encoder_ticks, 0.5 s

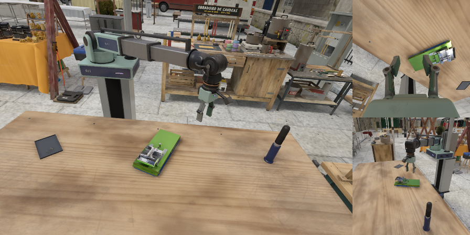R joints -48 96 207 207 -1 -95 4, 639 638 256, 1 0 -100, 69 -72 1, 56. Torso joints 670. Base. Camera 1285 485 686, -82 4 -57, -1 100 8
1507,3135,207,207,2041,963,2091,56,670,0,0,2048

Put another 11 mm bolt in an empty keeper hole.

1507,3135,206,206,2041,963,2092,56,670,-4,-140,2048
